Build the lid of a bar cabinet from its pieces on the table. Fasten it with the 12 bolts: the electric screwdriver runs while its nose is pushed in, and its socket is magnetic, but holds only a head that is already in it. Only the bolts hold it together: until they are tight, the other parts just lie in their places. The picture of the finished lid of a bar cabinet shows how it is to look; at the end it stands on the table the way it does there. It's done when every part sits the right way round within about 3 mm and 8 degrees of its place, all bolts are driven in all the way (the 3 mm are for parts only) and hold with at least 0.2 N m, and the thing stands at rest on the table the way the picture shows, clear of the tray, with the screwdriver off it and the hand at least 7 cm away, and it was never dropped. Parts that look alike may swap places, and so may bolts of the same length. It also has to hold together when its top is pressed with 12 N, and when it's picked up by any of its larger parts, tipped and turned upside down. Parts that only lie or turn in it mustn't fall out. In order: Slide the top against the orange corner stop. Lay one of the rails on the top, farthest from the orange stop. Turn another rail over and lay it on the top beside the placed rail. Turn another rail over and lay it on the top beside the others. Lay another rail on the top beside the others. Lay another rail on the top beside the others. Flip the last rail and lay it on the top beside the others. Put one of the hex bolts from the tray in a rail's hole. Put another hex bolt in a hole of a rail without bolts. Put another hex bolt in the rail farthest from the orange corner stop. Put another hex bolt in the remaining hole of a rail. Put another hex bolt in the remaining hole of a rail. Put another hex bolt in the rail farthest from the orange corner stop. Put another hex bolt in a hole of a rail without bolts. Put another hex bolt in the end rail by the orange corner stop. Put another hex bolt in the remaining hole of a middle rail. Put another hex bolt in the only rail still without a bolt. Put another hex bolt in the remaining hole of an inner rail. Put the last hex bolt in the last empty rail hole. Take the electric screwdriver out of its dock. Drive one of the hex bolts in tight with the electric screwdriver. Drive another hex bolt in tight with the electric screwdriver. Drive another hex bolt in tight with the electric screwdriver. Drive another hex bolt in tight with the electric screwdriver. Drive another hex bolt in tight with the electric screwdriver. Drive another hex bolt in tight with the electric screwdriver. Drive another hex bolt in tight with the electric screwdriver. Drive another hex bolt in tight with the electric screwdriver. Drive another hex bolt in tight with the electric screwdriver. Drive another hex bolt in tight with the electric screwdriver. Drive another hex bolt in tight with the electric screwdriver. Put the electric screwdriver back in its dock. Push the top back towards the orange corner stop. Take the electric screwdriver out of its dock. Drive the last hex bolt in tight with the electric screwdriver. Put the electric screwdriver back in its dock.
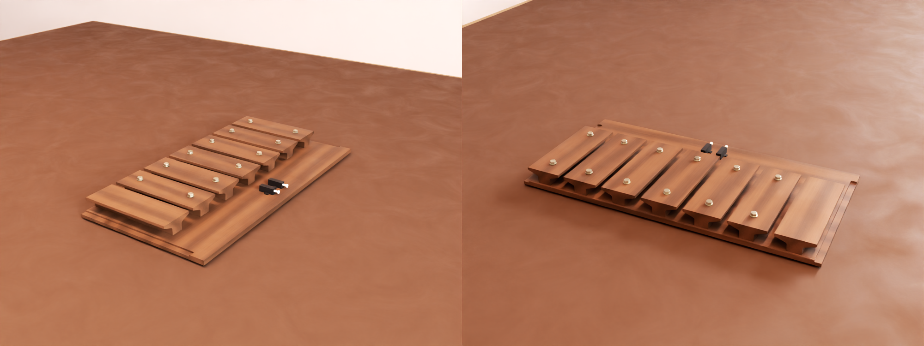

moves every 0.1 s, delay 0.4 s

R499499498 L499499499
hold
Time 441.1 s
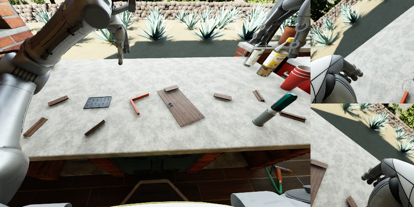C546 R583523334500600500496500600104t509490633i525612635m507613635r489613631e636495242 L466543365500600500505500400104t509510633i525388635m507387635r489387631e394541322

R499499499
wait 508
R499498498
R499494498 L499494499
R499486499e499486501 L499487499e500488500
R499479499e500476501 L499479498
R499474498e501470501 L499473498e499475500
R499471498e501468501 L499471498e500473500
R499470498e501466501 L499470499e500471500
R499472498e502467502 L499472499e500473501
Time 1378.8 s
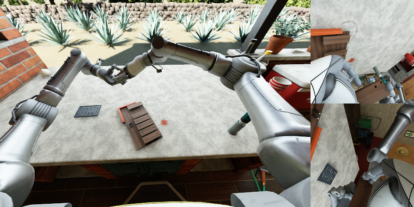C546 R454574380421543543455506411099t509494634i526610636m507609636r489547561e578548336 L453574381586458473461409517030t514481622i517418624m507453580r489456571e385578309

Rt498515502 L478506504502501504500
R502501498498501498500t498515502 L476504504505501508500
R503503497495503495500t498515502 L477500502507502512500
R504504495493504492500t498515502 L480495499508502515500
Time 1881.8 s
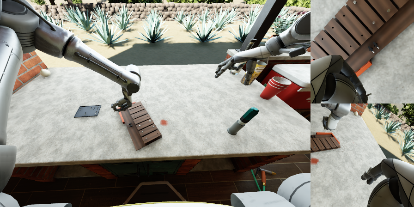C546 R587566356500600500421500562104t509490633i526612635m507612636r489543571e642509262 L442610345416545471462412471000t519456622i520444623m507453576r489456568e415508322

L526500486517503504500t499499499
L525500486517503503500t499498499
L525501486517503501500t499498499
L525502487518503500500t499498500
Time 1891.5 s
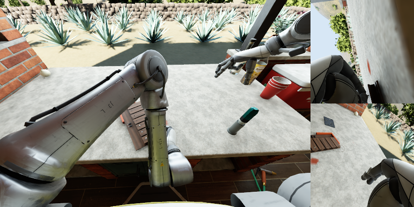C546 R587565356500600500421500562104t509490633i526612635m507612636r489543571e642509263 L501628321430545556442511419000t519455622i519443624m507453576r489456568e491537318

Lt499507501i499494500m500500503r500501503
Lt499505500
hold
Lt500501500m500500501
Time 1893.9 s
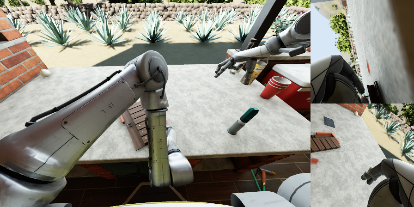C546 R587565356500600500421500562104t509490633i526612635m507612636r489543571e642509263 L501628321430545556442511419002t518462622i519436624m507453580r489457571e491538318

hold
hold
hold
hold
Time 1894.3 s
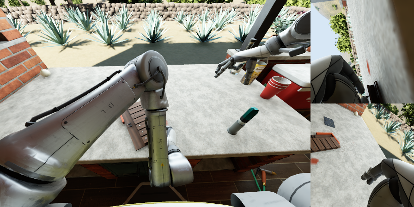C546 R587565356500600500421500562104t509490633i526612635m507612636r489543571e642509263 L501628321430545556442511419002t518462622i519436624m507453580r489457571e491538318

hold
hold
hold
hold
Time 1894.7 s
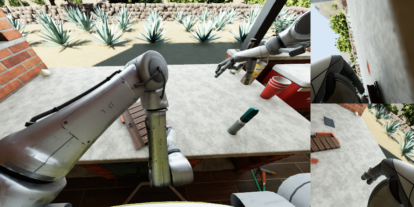C546 R587565356500600500421500562104t509490633i526612635m507612636r489543571e642509263 L501628321430545556442511419002t518462622i519436624m507453580r489457571e491538318

hold
hold
hold
hold
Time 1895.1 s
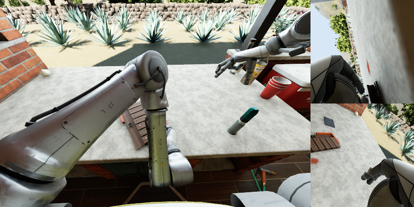C546 R587565356500600500421500562104t509490633i526612635m507612636r489543571e642509263 L501628321430545556442511419002t518462622i519436624m507453580r489457571e491538318

hold
hold
hold
hold
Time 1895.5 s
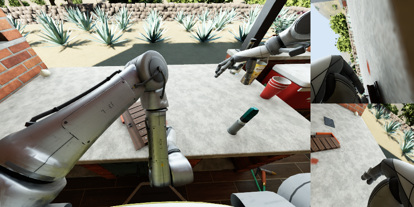C546 R587565356500600500421500562104t509490633i526612635m507612636r489543571e642509263 L501628321430545556442511419002t518462622i519436624m507453580r489457571e491538318

hold
hold
hold
hold
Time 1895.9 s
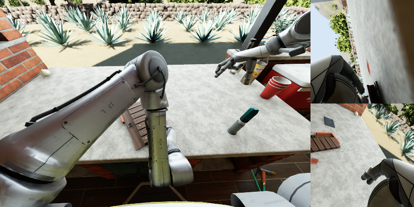C546 R587565356500600500421500562104t509490633i526612635m507612636r489543571e642509263 L501628321430545556442511419002t518462622i519436624m507453580r489457571e491538318

hold
hold
hold
hold
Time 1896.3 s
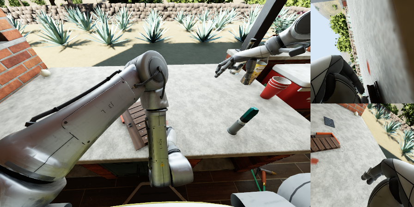C546 R587565356500600500421500562104t509490633i526612635m507612636r489543571e642509263 L501628321430545556442511419002t518462622i519436624m507453580r489457571e491538318

hold
hold
hold
hold
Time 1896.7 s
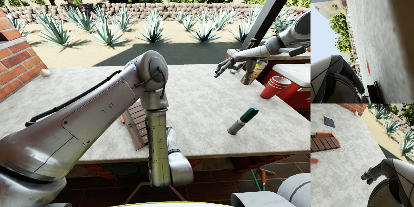C546 R587565356500600500421500562104t509490633i526612635m507612636r489543571e642509263 L501628321430545556442511419002t518462622i519436624m507453580r489457571e491538318

hold
hold
hold
hold
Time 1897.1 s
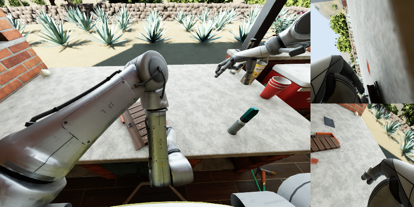C546 R587565356500600500421500562104t509490633i526612635m507612636r489543571e642509263 L501628321430545556442511419002t518462622i519436624m507453580r489457571e491538318

hold
hold
hold
hold
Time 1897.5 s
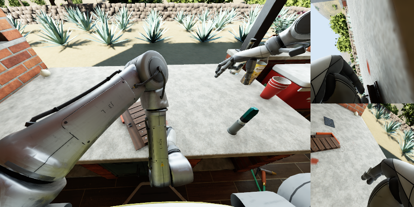C546 R587565356500600500421500562104t509490633i526612635m507612636r489543571e642509263 L501628321430545556442511419002t518462622i519436624m507453580r489457571e491538318

hold
hold
hold
hold
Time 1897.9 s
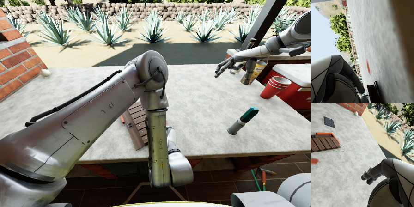C546 R587565356500600500421500562104t509490633i526612635m507612636r489543571e642509263 L501628321430545556442511419002t518462622i519436624m507453580r489457571e491538318

hold
hold
hold
hold
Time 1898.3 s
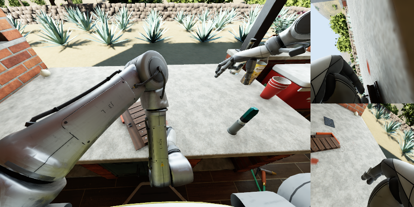C546 R587565356500600500421500562104t509490633i526612635m507612636r489543571e642509263 L501628321430545556442511419002t518462622i519436624m507453580r489457571e491538318

hold
hold
hold
hold
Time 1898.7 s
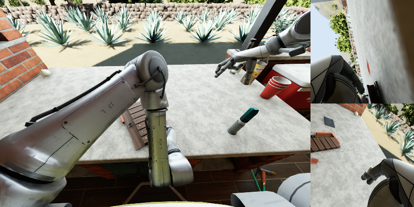C546 R587565356500600500421500562104t509490633i526612635m507612636r489543571e642509263 L501628321430545556442511419002t518462622i519436624m507453580r489457571e491538318

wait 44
L499496497
L500492496
L499484495500499500500e499486499
L497476495498498500500
L490472499495495500500
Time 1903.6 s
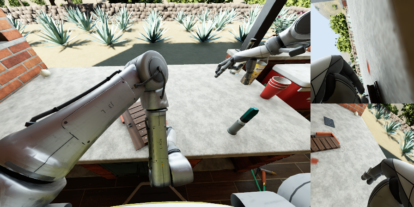C546 R587565356500600500421500562104t509490633i526612635m507612636r489543571e642509263 L501628321430545556442511419002t518462622i519436624m507453580r489457571e491538318

L482474506492491501500e473469510
L475475513490489502500e472456505
L472475516488488502500e467451501
L472475517487488501500
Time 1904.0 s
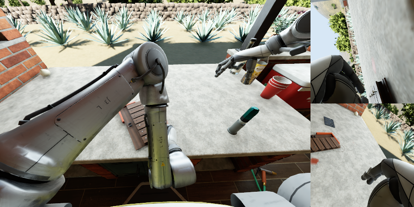C546 R587565356500600500421500561104t509490633i526612635m507612636r489543571e642509263 L501621319430546554443510418002t518462622i519436624m507453580r489457571e489531318

L471475518486488500500
L470475519486489498500
L469476518486490497500
L468476516485491496500
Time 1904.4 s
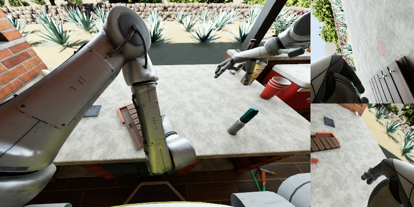C546 R587566356500600500421500561104t509490633i526612635m507612636r489543571e642509263 L491611323422551536456496410002t518462622i519436624m507453580r489457571e477515321

L466476514485492494500
L465477514486493492500
L463479514487494490500e427495485
L462479513488496488500
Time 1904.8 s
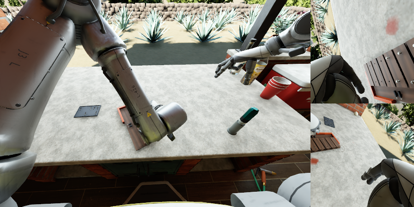C546 R587566356500600500421500562104t509490633i526612635m507612636r489543571e642509263 L480602329419557514469479407002t518462622i519436624m507453580r489457571e450502322

L461478513489497487500
L461478512490498486500
L460479511492499485500
L459480511494500484500
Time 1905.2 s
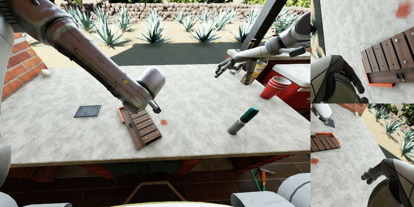C546 R587566356500600500421500561104t509490633i526612635m507612636r489543571e642509263 L464592335427567489476460412002t518462622i519436624m507453580r489457571e419496317

L457481510496500483500e446509457
L455482508500501482500
L454482507503501482500
L452482505505501484500
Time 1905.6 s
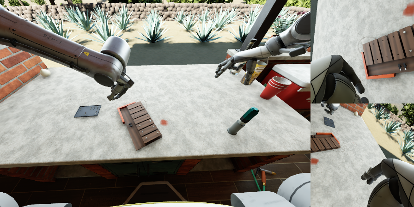C546 R587566356500600500421500561104t509490633i526612635m507612636r489543571e643509262 L450584340441577477470453417002t518462622i519436624m507453580r489457571e390496303

L452485504507500485500
L452486504509500485500
L451487503511500486500e477514450
L457488502511500488500
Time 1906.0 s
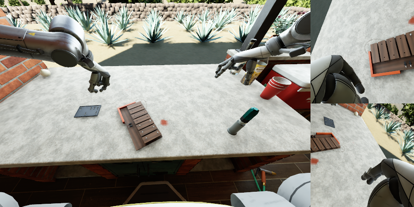C546 R587566356500600500421500561104t509490633i526612635m507612636r489543571e643509263 L430575345466591475456462419002t518462622i519436624m507453580r489457571e367502282

L466490501509500490500
L475494501506500493500
L483496500505500495500
L491497500
